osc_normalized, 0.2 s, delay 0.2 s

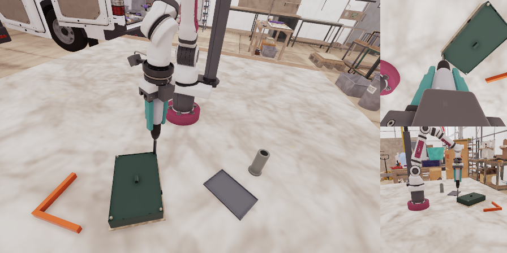R 326 0 948, -4 -7 -100, 87 -49 0, 34. Camera 697 155 1258, -78 -12 -62, -23 97 10

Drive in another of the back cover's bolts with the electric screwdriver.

[0.036, 0.075, -0.015, -0.135, 0.069, -0.005, 1.00]
